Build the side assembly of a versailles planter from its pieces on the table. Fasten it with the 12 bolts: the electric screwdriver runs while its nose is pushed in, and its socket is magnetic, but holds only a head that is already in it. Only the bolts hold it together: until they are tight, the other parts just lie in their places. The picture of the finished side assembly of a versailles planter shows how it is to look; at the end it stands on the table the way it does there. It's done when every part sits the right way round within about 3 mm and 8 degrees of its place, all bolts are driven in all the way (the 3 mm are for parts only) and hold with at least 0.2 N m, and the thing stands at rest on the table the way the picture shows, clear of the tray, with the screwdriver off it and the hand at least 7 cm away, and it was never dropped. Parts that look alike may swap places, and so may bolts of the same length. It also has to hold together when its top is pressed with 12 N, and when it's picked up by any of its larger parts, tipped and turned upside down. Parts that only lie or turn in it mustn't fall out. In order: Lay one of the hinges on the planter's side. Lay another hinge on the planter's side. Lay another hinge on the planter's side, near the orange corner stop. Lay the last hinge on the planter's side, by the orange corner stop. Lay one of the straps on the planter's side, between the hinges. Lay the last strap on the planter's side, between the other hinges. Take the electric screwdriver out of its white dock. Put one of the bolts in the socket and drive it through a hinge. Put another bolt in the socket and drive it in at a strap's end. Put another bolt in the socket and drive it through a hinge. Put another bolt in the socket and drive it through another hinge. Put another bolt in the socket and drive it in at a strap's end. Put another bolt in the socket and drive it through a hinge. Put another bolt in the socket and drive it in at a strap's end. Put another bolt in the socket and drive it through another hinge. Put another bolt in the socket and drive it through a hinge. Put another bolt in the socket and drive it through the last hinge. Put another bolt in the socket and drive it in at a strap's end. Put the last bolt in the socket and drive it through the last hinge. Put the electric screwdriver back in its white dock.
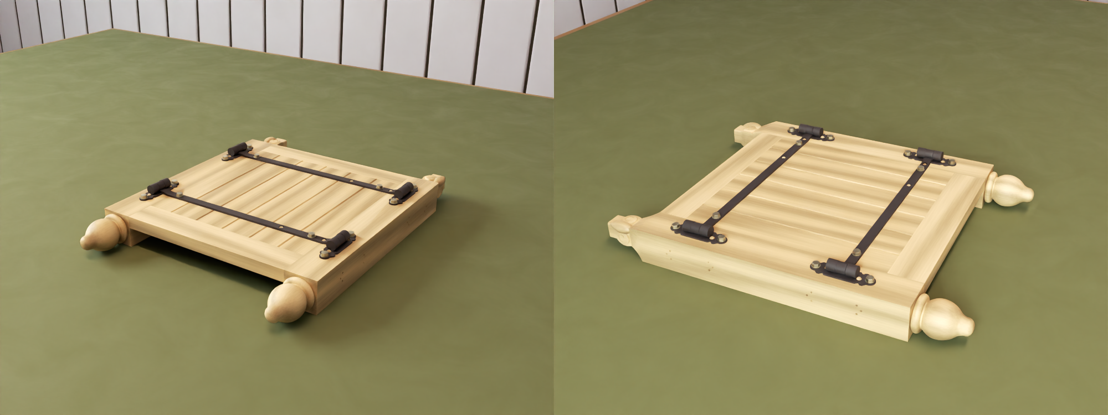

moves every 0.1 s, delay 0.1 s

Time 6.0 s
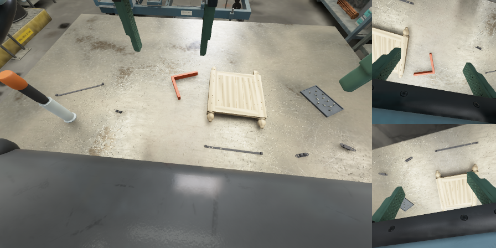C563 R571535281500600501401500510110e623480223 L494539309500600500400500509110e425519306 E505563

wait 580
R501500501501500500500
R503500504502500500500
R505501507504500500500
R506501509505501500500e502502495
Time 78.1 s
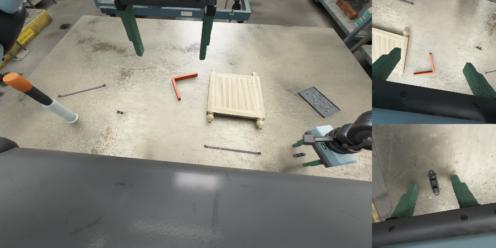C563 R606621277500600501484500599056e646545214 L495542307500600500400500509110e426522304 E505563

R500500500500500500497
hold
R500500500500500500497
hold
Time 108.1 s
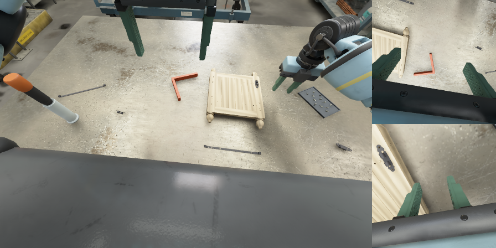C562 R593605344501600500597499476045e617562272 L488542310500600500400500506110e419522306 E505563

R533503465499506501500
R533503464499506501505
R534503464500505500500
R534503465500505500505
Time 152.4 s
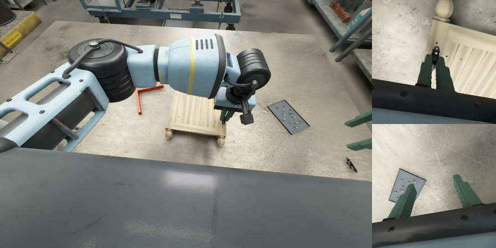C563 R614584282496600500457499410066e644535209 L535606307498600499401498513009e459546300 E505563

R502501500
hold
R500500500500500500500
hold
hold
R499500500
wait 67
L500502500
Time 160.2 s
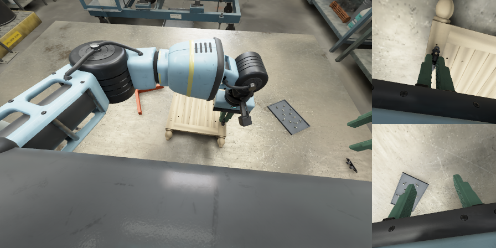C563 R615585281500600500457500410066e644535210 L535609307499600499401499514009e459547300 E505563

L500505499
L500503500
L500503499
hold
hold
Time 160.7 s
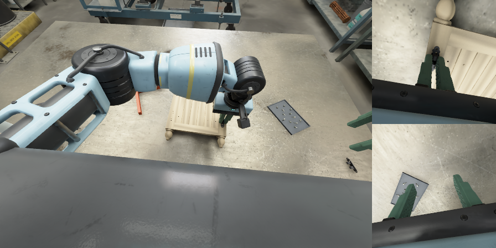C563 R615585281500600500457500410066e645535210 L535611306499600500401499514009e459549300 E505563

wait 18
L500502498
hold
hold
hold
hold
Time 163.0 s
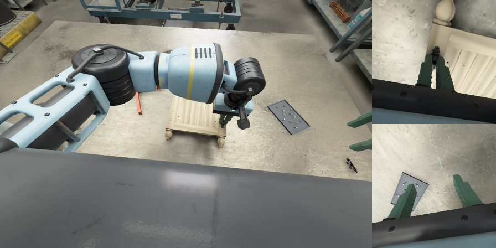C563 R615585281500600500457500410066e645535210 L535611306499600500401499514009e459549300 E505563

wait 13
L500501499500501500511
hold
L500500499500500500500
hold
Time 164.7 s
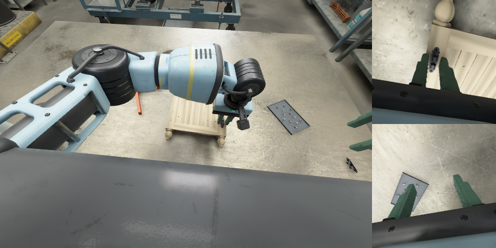C563 R615585281500600500457500410066e644535210 L535611306499600500401499515020e459549300 E505563

hold
L500500501
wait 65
L500499500
L500495500
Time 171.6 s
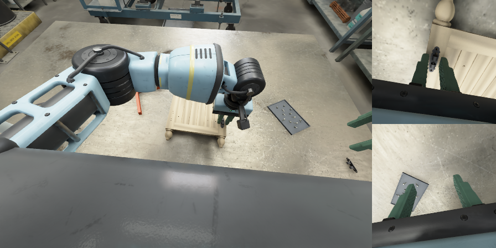C563 R615585281500600500457500410066e644535210 L535611306499600500401499514020e459549300 E505563

L500491500500499500503
L496486499500497500500
L490484499500495500503
L481486500500489500500
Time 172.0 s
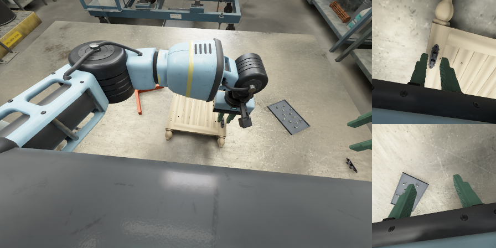C563 R615585281500600500457500410066e644535210 L534607306499600500401499512023e458547301 E505563

L471489501500483500504
L462495501500478500500
L456499500500475500503
L453502499500473500500
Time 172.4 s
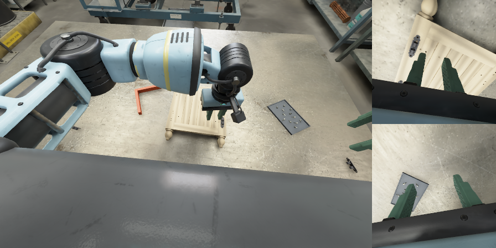C563 R615585281500600500457500410066e644535210 L522603306500600500401500488030e445545303 E505563

L453503499499473500503
L453502499499473501500
L454500500500473501503
L454501500500472500500
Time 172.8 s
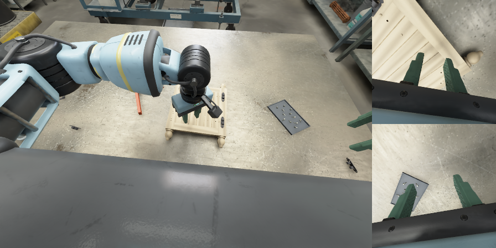C563 R615585281500600500457500410066e644535210 L501603305500600500414500449036e424546303 E505563

L455502499500472500504
L454503498500473501500
L454502498500473501503e457497482
L453501500500472500500
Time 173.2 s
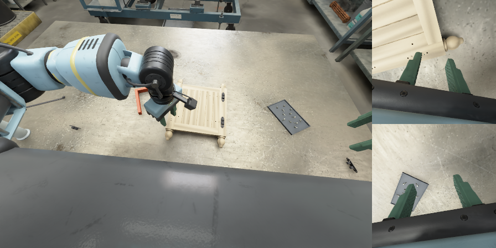C563 R615585281500600500457500410066e645535210 L481604305500600501443500418043e404547298 E505563

L452500501500473500503
L453500501499473500500
L454499501500473500504
L454499499500473501500
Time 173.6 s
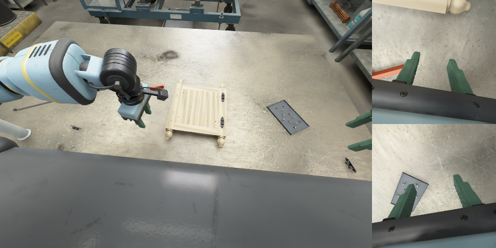C563 R615586282500600500457500410066e645535210 L460605305500600500482500402049e385547287 E505563

L453501498500473501503
L453503498500473500500
L452504498500472500503
L453504500500472500500
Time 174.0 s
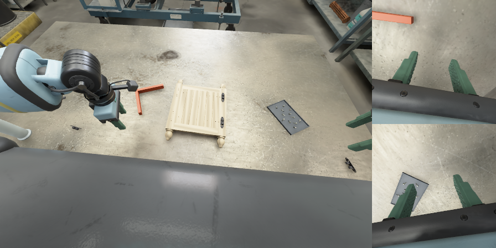C563 R615586282500600500457500410066e644535210 L439605304499600501524501403056e370545271 E505563

L452504501500473500503
L452503502500473500500
L451501501500473501504
L452500501500473501500
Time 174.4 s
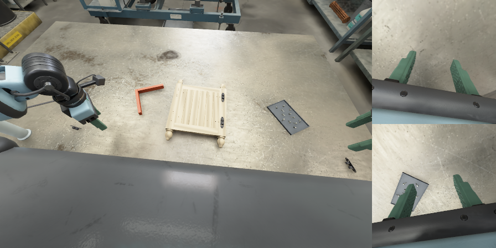C563 R615586282500600500457500410066e644535210 L418607305500600500562501421062e359543255 E505563

L454500500500473500500
L457501500500475500500
L463503499500478500500
L471504498500483500500
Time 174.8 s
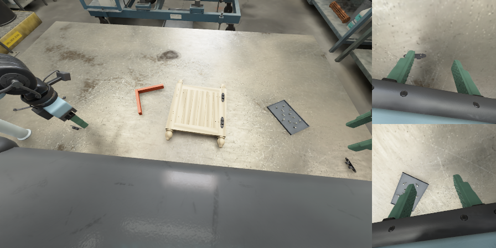C563 R615585282500600500457500410066e645535210 L397607305499600500588501452066e355539242 E505563

L480504499500489500500
L489504499500494501500
L496503499
L499502500
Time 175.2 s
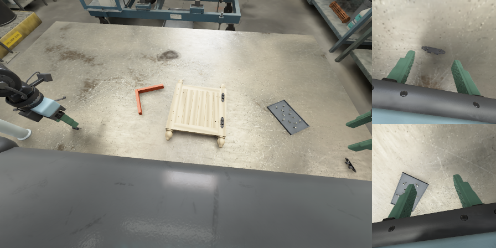C563 R615585282500600500457500410066e645535210 L388609304499600500595501470066e354538237 E505563

L500501500500500500500
hold
hold
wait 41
L500504501
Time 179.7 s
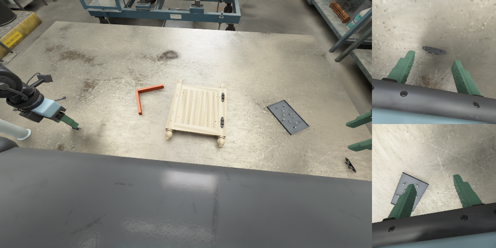C563 R615586282500600500457500410066e644535210 L387609304499600500595501470066e353538237 E505563

L501510501
L501516501
L501519502
L501517502
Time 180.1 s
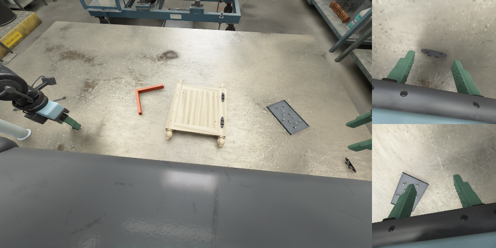C563 R615586282500600500457500410066e644535210 L388613304499600500595501470066e354539238 E505563

L500512501
L500508500
L501506500
L501503500
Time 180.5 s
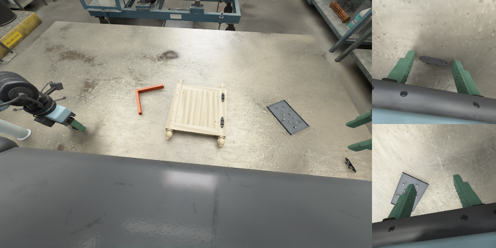C563 R615585282500600500457500410066e644535210 L388619304499600500595501470066e354540240 E505563

L500501499
hold
hold
L500500500500500500497
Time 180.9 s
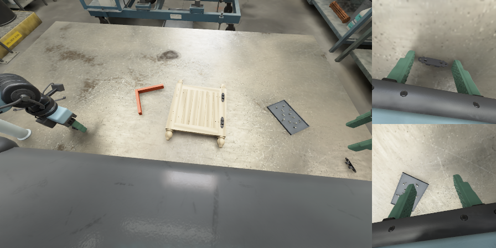C563 R615585282500600500457500410066e644535210 L388620304499600500595501470066e354540240 E505563

hold
L500500500500500500497
L500500500500500500497
L500500500500500500497
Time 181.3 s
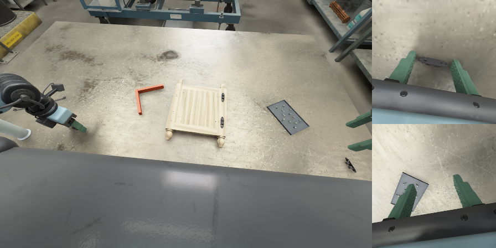C563 R615585282500600500457500410066e644535210 L388620304499600500595501470060e354540240 E505563

L500500500500500500497
L500500500500500500497
L500500500500500500497
L500500500500500500497
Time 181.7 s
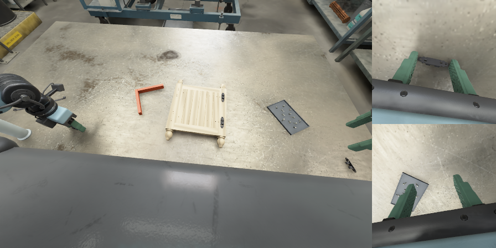C563 R615585282500600500457500410066e644535210 L388620304499600500595501470054e354540240 E505563

L500500500500500500497
L500500500500500500497
L500500500500500500497
hold
L500499500500500500497
L500499500500500500497
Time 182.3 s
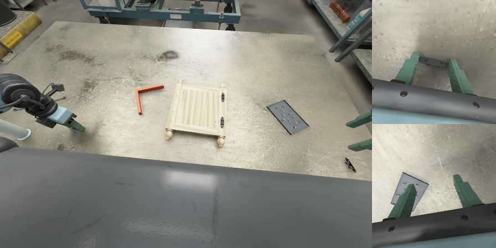C563 R615586282500600500457500410066e644535210 L388620304499600500595501470051e354540240 E505563

L500500501500500500497
hold
L500500500
L500500500500500500497
hold
L500500500
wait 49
R498500501500499500497 L500498500
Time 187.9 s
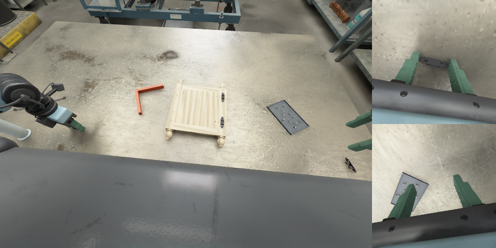C563 R615585282500600500457500410066e644535210 L388620304499600500595501470051e354540240 E505563

R494500502500497501500 L500494499
R488500502501494503497 L499488499
R484500503501491504500 L499482500
R478501504501488505497 L502477500500499499500
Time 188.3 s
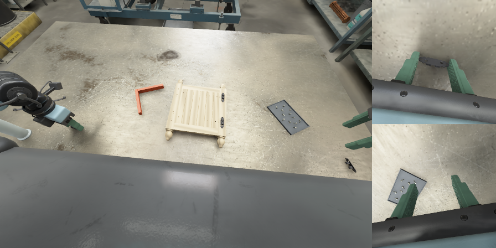C563 R612585282498600501462500408060e644536211 L388617304499600500595501470051e354540239 E505563

R471501505502484507500 L506474499500497498500
R466500505503482508496 L514474499499494496500
R465499506503481508500 L522479499498491494500
R465499507504480508497 L532484499497487492500
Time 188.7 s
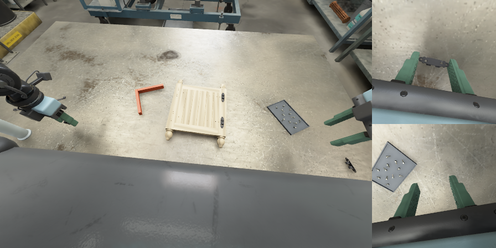C563 R600586284488599502484500401053e644539216 L391606304502600500597498475051e354538237 E505563

R464498508505480508500 L541490498496483489500
R464498507505481508497 L547494498496480488500
R464499507505481508500 L552496498494479487500
R464499507506481508497 L553495499493479486500
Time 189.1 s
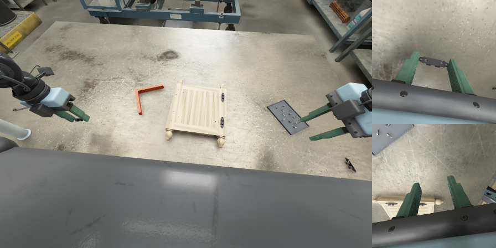C563 R584585287475597503514506401047e643545224 L408601303517598497598483500051e355539242 E505563

R464499506507482508500 L552494500492479486500
R464499506508482508497e494510517 L551494499491479486500e507505518
R465499507509482508500 L552495498489480486500
R465499507509482507496 L551495498488480486500
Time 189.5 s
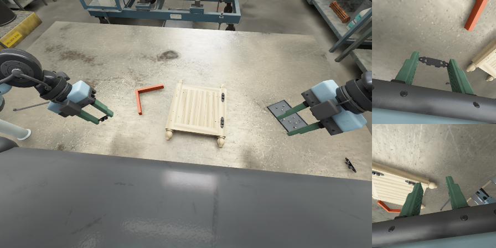C563 R568584290463593503540519410041e640551232 L431599303539592495587465534051e357542250 E505563

R464499507509482507500 L550495497487480487500
R464500508510482508497 L550495497487481487500
R465501508511483508500 L551495496486482487500
R464501508511484507497 L551495495484483487500e513510521
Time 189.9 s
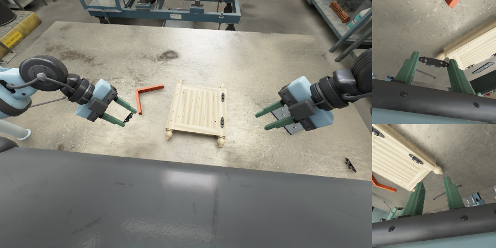C563 R552584293452588504560536429034e635558241 L453597302558581493565459564051e361546258 E505563

R464500509511484507500 L551495497484484487500
R463499509512484508497 L552495499483485487500
R463498507513484508500 L552495500482486487500
R464497506513485507500e483511517 L551495501482486488500
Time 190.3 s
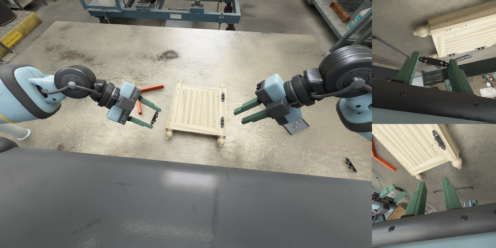C563 R536584296441581505570554453028e628565250 L477595300574566491539468587051e369552268 E505563

R465497506513486507500 L550495501481487488500
R470497505512488506500 L543495501483490489500
R475497503510490505500 L534497499486492491500
R481496502508492504503 L526497498489494493500
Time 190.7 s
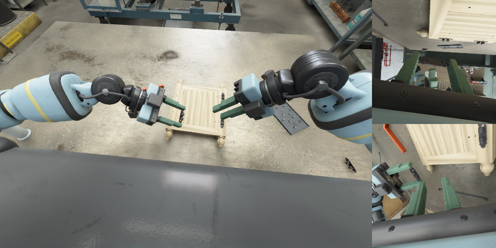C563 R521583298432573506571568480028e620570257 L498593301587549490518489598051e379560278 E505563

R487498501505495503500 L518498498493496496500
R493500501503498501497 L510499499496498498500
L504499500
L501500500500499499500
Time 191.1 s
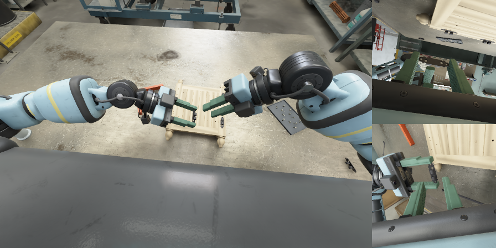C563 R515582299429570506569572493026e617573260 L507592300590542490511500599051e384564281 E505563

hold
hold
R500500500
hold
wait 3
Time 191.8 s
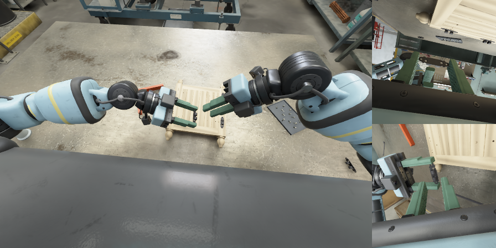C563 R515582299429570507569572493026e617573260 L507592300591541491510500600051e384564281 E505563

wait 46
R497503500500499500500
R493507500
R489512500501499500500
R486515499501499500500
R486514499
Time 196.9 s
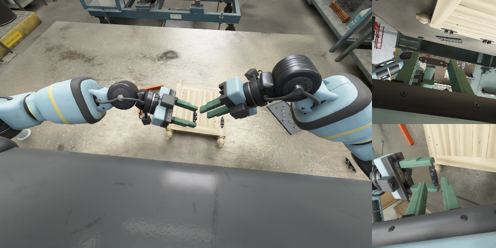C563 R512585299429570506569572494026e615574261 L507592300591541491510500600051e384564281 E505563

R488510500
R492506502501500500500
R495504501
R498503500
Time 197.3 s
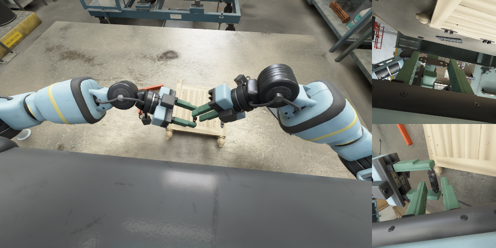C563 R507590299428570506569572495026e611578262 L507592300591541491510500600051e384564281 E505563

hold
R500500501
R500500501500500500497
hold
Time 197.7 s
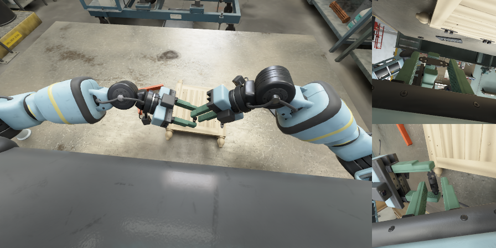C563 R506591299428570506569572495026e610578262 L507592300591541491510500600051e384564281 E505563

R500500500500500500497
hold
R500500500500500500497
hold
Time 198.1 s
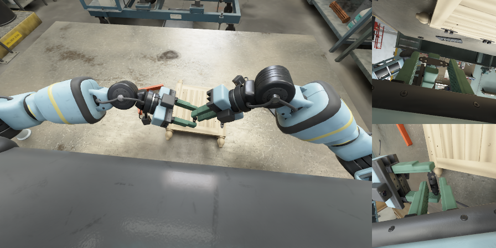C563 R506591299428570506569572495021e610578262 L507592300591541491510500600051e384564281 E505563

R500500500500500500497
hold
R500500500500500500497
hold
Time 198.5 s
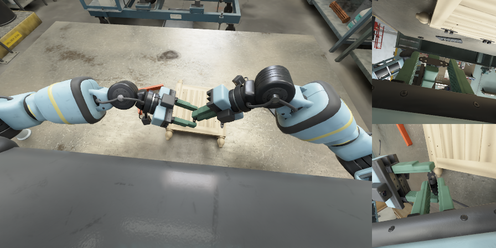C563 R506591299429570506569572495015e610578262 L507592300591541491510500600051e384564281 E505563

R500500500500500500497
hold
R500500500500500500497
hold
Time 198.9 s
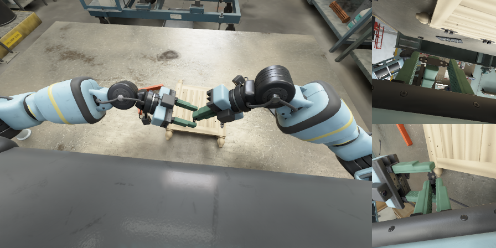C563 R506591299428570506569572495009e610578262 L507592300591541491510500600051e384564281 E505563

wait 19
L500500500500500500515
hold
hold
hold
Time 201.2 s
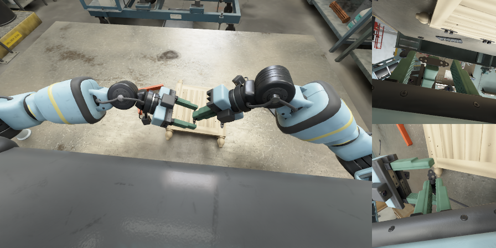C563 R506591299428570506569572495009e610578262 L507592300591541491510500600066e384564281 E505563

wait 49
L499499500
L496498501
L492496502
L486494501
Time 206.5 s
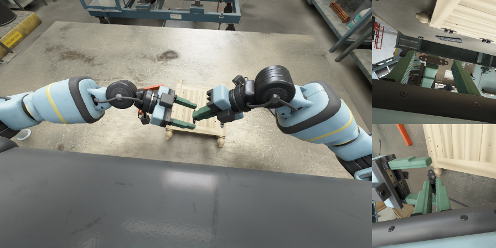C563 R506591299428570506569572495009e610578262 L506591300591541491510500600066e384564280 E505563

R499500500499500499500 L480491501500500501500
R495503503499500494500 L472489502500500503500
R489506506499501489500 L465490502500501505500
R484510509498501483500 L458494501501501509500
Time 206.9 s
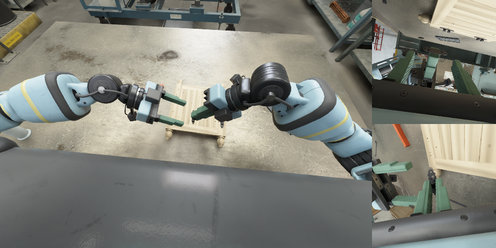C563 R505591300433574506574568494009e608577264 L495587301589544491510501600066e377560276 E505563

R481514511496502477500 L454498499502500513500
R476516513496503472500 L451500500502500516500
R473516515497503469500 L449501501501500518500
R475516515497502471500 L448502502501500519500
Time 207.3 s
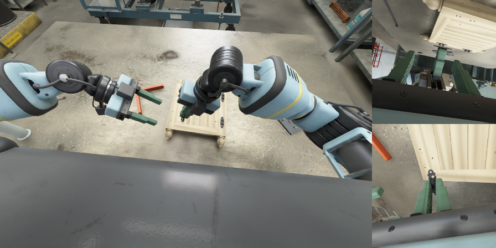C563 R495598306464593503593536489009e590571280 L474586301579561492510500600066e367551266 E505563

R478515512497502474500 L449501501502500519500
R484513509498502479500 L450501501502500519500e488482482
R489511506500502486500 L449502502502501519500
R495509504500501492500 L448501503502501519500
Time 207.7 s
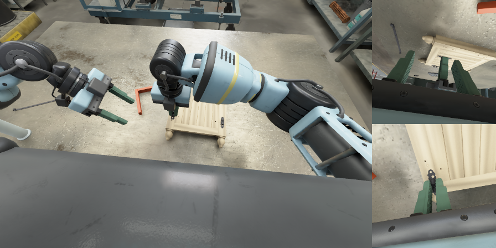C563 R487604310500600499599500485009e563561289 L452586301558581494509500600066e361542257 E505563

R498505503 L447499503502500519500
R499503501 L448499501501500519500
L450499500502500519500
L449500499502500519500
